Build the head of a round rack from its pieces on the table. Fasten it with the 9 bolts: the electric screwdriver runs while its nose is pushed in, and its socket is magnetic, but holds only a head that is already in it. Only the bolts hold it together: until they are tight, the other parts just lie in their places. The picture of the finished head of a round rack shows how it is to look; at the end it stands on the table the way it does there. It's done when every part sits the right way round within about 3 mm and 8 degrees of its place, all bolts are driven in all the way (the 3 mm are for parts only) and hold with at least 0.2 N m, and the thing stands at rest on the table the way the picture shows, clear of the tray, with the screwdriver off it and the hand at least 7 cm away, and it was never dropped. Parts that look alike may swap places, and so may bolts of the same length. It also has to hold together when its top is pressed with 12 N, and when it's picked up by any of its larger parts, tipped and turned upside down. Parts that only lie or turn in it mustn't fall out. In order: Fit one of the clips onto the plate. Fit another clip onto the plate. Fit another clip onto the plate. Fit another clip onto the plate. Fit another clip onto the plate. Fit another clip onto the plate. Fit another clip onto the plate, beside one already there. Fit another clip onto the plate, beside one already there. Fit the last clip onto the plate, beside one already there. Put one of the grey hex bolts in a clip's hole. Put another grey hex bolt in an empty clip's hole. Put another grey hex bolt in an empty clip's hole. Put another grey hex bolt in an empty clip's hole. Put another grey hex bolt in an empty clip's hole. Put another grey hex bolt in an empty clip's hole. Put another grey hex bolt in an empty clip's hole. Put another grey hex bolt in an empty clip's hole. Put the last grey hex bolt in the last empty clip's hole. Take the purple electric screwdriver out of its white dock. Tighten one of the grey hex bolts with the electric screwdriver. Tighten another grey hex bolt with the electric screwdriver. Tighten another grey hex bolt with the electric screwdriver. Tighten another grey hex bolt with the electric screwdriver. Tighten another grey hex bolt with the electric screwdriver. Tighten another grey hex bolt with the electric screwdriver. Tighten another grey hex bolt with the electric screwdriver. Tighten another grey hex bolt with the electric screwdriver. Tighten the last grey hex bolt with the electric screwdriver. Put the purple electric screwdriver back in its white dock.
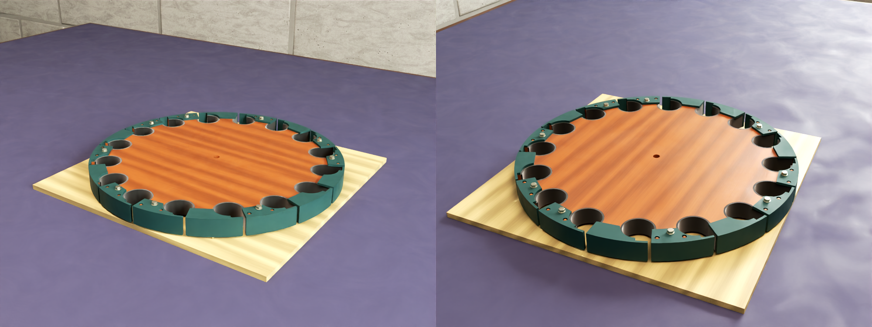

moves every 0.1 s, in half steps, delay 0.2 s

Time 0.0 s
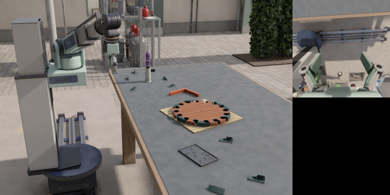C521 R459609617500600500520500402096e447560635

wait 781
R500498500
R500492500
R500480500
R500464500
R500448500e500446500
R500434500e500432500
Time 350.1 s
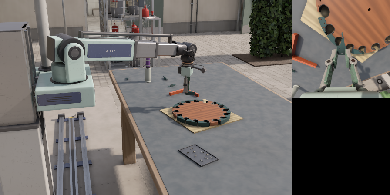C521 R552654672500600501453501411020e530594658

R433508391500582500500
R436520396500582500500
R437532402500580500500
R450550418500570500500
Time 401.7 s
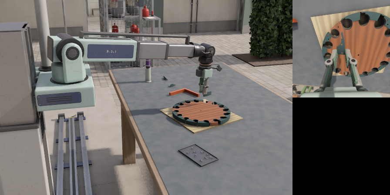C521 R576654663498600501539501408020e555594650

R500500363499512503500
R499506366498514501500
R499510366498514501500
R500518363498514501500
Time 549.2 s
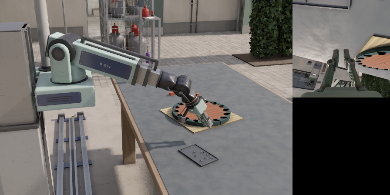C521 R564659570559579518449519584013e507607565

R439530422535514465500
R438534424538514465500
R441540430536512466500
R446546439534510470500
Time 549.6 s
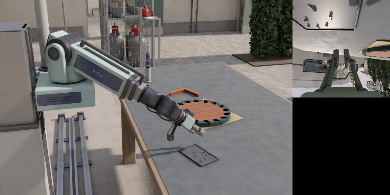C521 R554664556575560528459509591013e490619550

R462550455524508478500
R480550472
R496538489
R501524497
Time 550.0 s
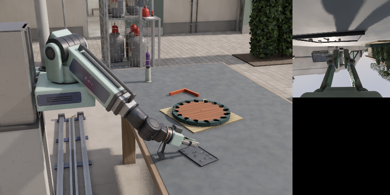C521 R546672548584544532465500593013e481633541

R500510500
hold
hold
hold
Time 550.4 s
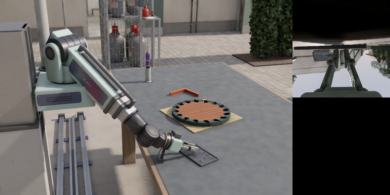C521 R546675547584544532465500594013e481635541

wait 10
R501502502500498500500
R501506502501494502500
R501510502
R500510500
R500508500
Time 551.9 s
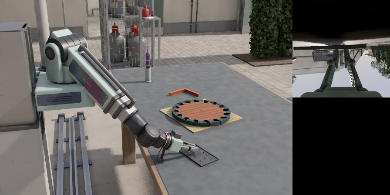C521 R546675547583544533463500593013e482636540

R500504500500500500487
hold
hold
hold
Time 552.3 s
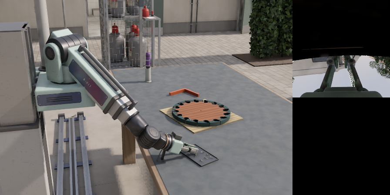C521 R546676547583544534462499593007e482637540

hold
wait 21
R501486502
R503468505
R519450522496500505500
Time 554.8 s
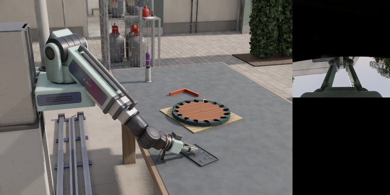C521 R546676547583544534462499593006e482636540

R539440542490498510500
R561440565481496515500
R570446582475494521500
R573456592471494523500
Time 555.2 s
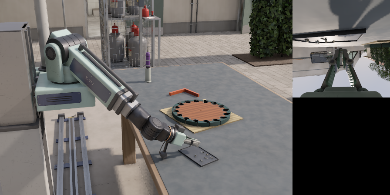C521 R552667553580550533461502592006e487626545

R574466597470492524500
R574470601472492524500
R573474604472490524500
R572476606473490526500
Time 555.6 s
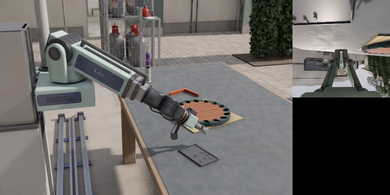C521 R564661569571566526456511589006e501614561

R570480607473490526500
R571482612475490525500
R566482617475490525500
R561482619476488527500
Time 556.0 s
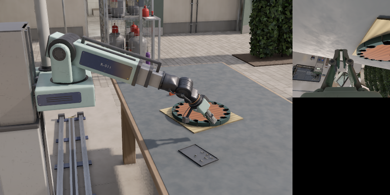C521 R576658586558579519449518584006e518606578

R553484621476488527500
R547488623479488528500
R541492624479488528500
R536492624479486528500
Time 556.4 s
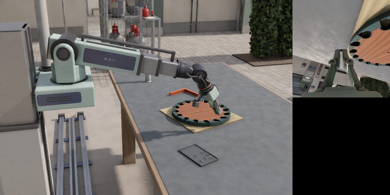C521 R585655606544589511441520578006e535600598

R530494625479486528500
R522496627480486529500
R516500628480486529500
R511502633481486531500
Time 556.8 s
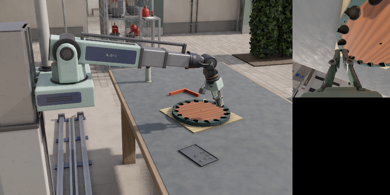C521 R591654627529596502432519571006e550596620

R510502634481486531500
R506506636482486533500
R502512633482484533500
R497520632483484535500
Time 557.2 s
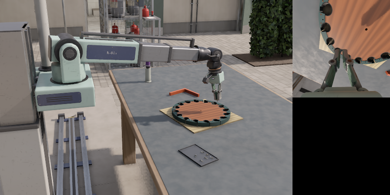C521 R593654649512599492423514563006e562595645

R494528631483484535500
R495540619485486531500
R496550600488490525500
R495552566493494517500
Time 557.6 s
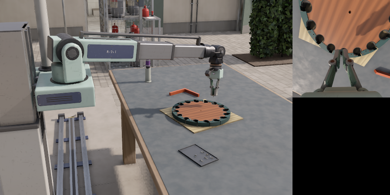C521 R592659670494598482416505555006e573600670

R496548534
R497536511
hold
hold
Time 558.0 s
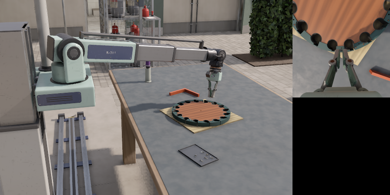C521 R592667678487597479415500552006e577608679

hold
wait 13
R501502502498500501500
R501506502497500504500
R501510502
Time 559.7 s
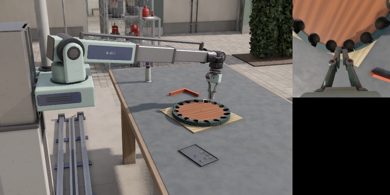C521 R592668678487597479415500552006e577608679

hold
R500508500
R500510500
R500510500
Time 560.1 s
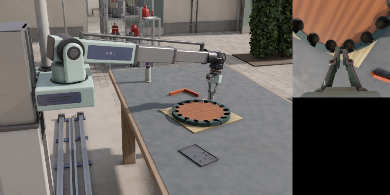C521 R592669679486597478415499552006e578610680

R500508500
hold
hold
hold
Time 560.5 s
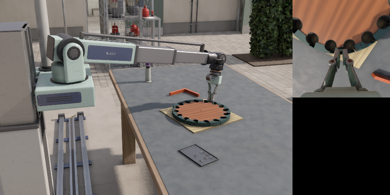C521 R592670679486597478415499552006e578611680

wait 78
R500500500500500500514
R500500500500500500507
R501500502
hold
hold
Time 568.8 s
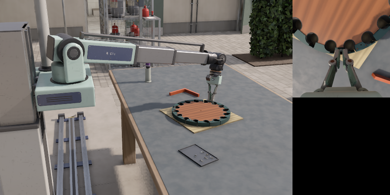C521 R592670679486597478415499552014e578611680

R498488496
R497468490
R491452466502498499500
R481444437504496498500
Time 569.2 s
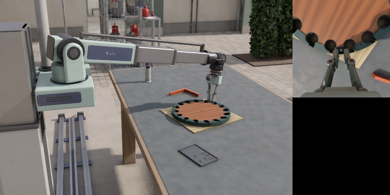C521 R592670679486597478415499552013e578610680

R473450405505496497500
R469460385506494499500
R464472376506494499500
R459480374506494499500
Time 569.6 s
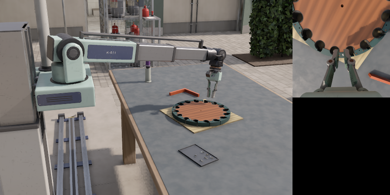C521 R589661668487597480414499551013e572602666

R456486374505494497500
R455490372507494496500
R456494369507494496500
R455496367507494496500
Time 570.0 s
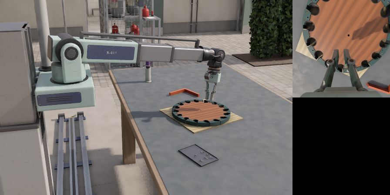C521 R582658647489598483412498548013e563599646

R457496368505494497500
R462498368505494497500
R464500367505494497500
R465502366505496497500
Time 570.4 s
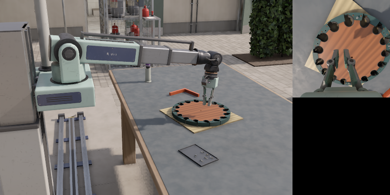C521 R575657626491599487411498545013e554597624

R461502366505496497500
R458502370505494497500
R456506369505494497500
R457510368504494495500
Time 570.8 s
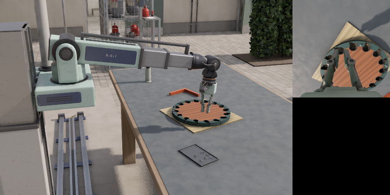C521 R569657604493599491409498542013e546597603

R457514368504494495500
R458514370504494495500
R458518370505494497500
R460522369505494497500
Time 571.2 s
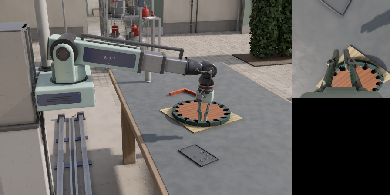C521 R561659582496600494408499539013e537598584

R462528368507494496500
R461532371506494494500
R464540381504494495500
R465552394503494496500
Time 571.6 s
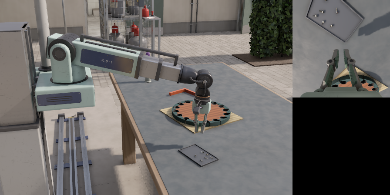C521 R555663561498600498406499535013e530601564

R474558423
R486558458
R496542484500500500500
R501524497
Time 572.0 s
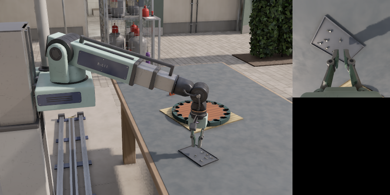C521 R549671544500600500405500532013e525609551

hold
hold
hold
hold
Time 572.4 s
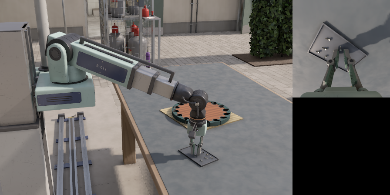C521 R549675543500600500405500533013e525611550

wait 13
R500500500498500501500
R503502501
R504504503496500502500
R503508501
R501510502
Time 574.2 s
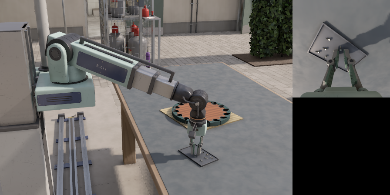C521 R549675544500600500405500533013e526612551

R500510500
R500508500
R500504500500500500487
hold
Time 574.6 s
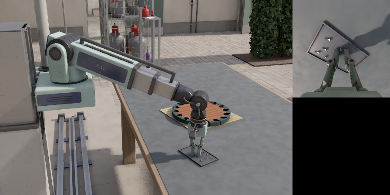C521 R550677544499600499405500533013e526613552

hold
hold
hold
hold
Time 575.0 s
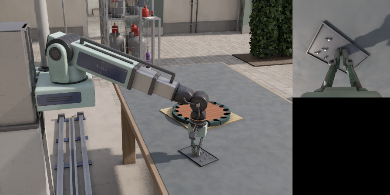C521 R550677544499600499405500533006e526613552

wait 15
R500498500
R500480500
R499460507504500498500
R494440531515500494500
R490430560528500489500
R486432590541502484500
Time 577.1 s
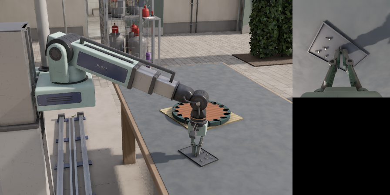C521 R550673544500600500405500533006e525608552

R483438610549502482500
R481450620553502480500
R480460625555500479500
R480466630555502479500
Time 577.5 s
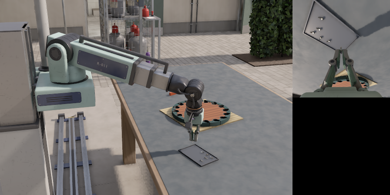C521 R547663559508597521406501533006e517601554

R482468633554502482500
R484474637554502482500
R484480637553500480500
R482488638553500480500
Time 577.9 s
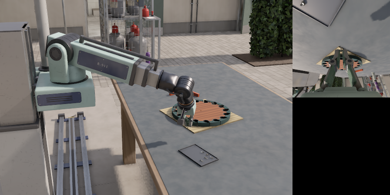C521 R544657580519585549406501535006e508602560

R478492638553502480500
R478498640554502482500
R478502640556502481500
R480512639556500481500
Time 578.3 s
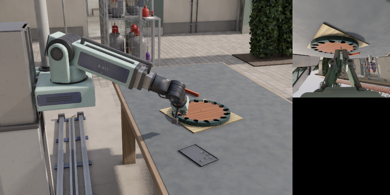C521 R541654603528565571406501535006e501610569

R478524635556500481500
R480544618549500482500
R484558595541502487500
R491564558525502491500
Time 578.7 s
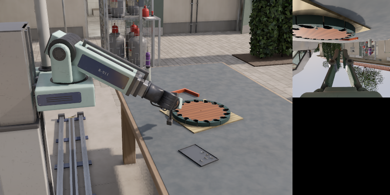C521 R538656625533537587406500535006e496626580

R497560527513500495500
R499540507
hold
R500508500
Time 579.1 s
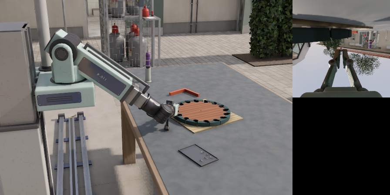C521 R536666635536521591407500536006e496640584

hold
hold
hold
hold
